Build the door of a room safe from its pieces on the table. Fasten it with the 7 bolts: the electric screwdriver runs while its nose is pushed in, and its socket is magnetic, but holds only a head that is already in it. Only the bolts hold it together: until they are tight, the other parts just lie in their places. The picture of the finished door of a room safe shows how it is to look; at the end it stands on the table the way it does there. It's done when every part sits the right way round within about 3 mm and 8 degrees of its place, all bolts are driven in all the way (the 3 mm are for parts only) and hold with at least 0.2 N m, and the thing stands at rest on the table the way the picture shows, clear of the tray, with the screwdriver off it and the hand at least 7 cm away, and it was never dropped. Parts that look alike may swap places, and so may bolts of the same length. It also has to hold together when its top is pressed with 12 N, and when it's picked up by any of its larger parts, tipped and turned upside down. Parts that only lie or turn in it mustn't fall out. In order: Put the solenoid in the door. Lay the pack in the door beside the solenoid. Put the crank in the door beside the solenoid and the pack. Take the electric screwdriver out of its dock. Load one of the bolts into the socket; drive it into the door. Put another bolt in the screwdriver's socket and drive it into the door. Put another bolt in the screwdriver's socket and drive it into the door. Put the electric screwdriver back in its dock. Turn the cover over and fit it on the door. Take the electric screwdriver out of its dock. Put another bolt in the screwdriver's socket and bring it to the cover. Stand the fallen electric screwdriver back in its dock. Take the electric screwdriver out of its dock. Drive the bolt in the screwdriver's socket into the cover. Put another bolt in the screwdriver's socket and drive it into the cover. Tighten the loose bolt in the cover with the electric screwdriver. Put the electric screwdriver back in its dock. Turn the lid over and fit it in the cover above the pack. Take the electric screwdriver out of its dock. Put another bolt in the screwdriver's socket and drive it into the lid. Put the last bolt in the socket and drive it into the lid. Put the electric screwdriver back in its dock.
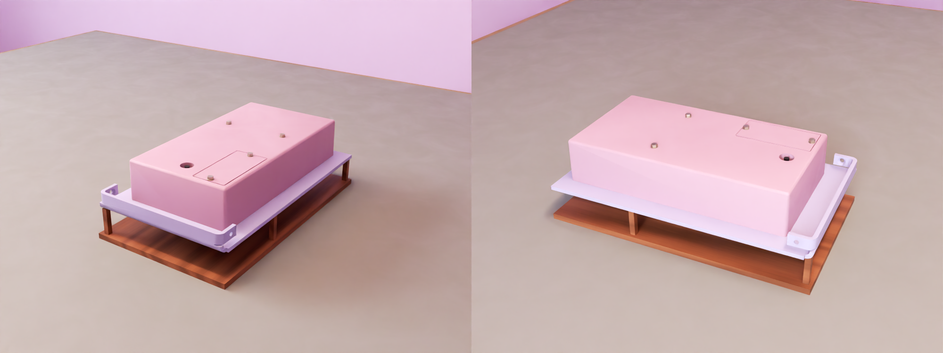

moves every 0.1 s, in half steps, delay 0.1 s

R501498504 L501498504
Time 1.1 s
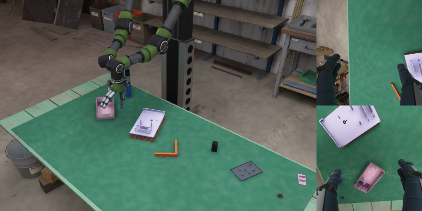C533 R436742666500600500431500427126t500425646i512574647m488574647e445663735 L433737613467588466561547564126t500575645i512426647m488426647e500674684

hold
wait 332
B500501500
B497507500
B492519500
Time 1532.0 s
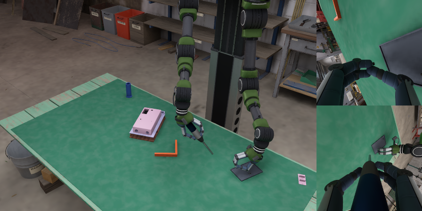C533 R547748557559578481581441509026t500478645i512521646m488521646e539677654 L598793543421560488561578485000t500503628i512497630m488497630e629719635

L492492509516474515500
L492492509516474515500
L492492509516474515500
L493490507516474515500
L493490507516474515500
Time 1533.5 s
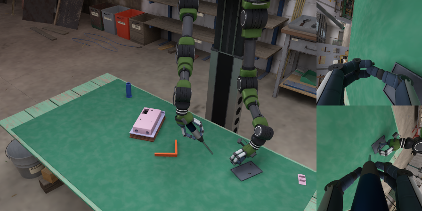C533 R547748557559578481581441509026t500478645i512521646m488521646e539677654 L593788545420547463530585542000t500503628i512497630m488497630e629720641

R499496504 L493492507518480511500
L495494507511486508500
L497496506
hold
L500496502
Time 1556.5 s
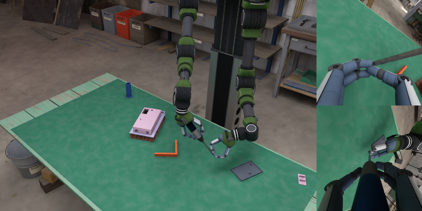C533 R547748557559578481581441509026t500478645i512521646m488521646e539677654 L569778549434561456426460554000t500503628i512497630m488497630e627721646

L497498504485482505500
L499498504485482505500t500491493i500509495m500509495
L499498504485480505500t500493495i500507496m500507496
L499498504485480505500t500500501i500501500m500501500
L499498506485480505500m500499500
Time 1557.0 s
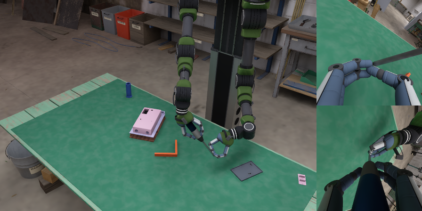C533 R547748557559578481581441509026t500478645i512521646m488521646e539677654 L569778549438554443421462549000t500503628i512497630m488498630e628722653

L499498504485482505500t500501501i500499500
L499500504485482505500t500494496i500506497m500506497
Rt500521492 L500500502485482505500t500497498i500504498m500504498
L499502504487484504500t500502501i500499500m500499500
L500500502491488503500m500499500
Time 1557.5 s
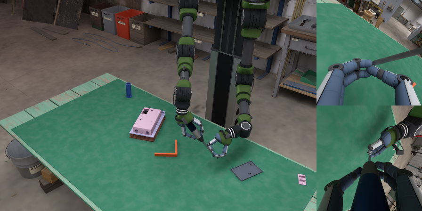C533 R547748557559578481581441509026t500478645i512521646m488521646e539677654 L569778549444546431417463542000t500503629i512497631m488497630e629722658

L500498502494492501500i500499500
Lt500499500i500501499m500502499
L501498504t500498499
hold
Lt500495497i500506497m500506497
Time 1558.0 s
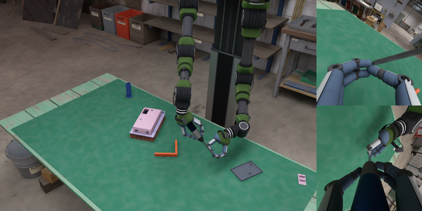C533 R547748557559578481581441509026t500478645i512521646m488521646e539677654 L569778549447543427416464540000t500504629i512496631m488496631e629722659

hold
Lt500498499i500503499m500503499
Lt500502501i500499500m500499500
hold
Lt500497498i500503498m500504498
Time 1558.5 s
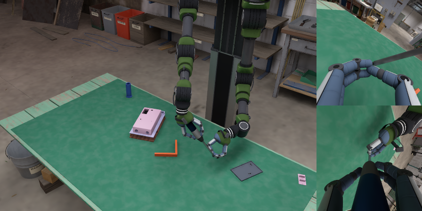C533 R547748557559578481581442509026t500478645i512521646m488521646e539677654 L569778549447543427416464540000t500504629i512497631m488496631e629722659

Lt500499500i500501499m500501499
Lt500497498i500504498m500504498
hold
hold
Lm500503499
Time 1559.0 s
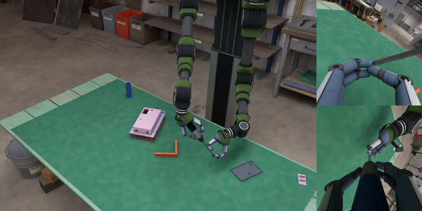C533 R547748557559578481581442509026t500478645i512521646m488521646e539677654 L569778549447543427416464540000t500503628i512497631m488497630e629722659

hold
L500498502498498502500
L500498502496496501500
L498498502493492503500
L497498504491488505500
L497496504487484504500
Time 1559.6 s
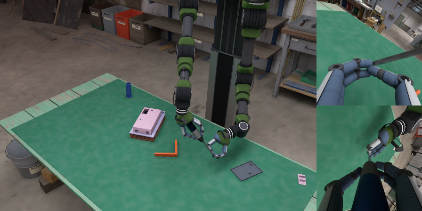C533 R547748557559578481581442509026t500478645i512521646m488521646e539677654 L569778549449540424415464538000t500504628i512497631m488497631e629722660

L499498504485482505500t500501501i500499500m500499500
L500498502485482505500
L500500502485480505500
L498500502485480505500m500501499
L497500504485480505500i500501499
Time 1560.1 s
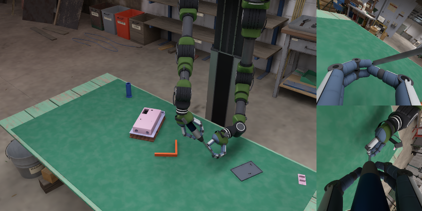C533 R547748557559578481581442509026t500478645i512521646m488521646e539677654 L569778548457532415412464531000t500504629i512496631m488496631e630722661

L499500504485482505500t500499500
L499498504485482503500t500499499
L499498504487482504500
L500498502487484504500
L500500502489486504500t500499499i500502498m500502498
